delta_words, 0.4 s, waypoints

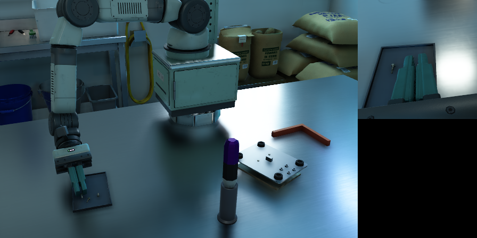R -257 579 764, 37 44 -82, -91 0 -41, 6. Camera 1364, 0 44 90, 100 1 0

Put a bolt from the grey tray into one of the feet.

R right 37 up 24 away 3 tipaway 5 ccw 7 tipleft 3 close 6
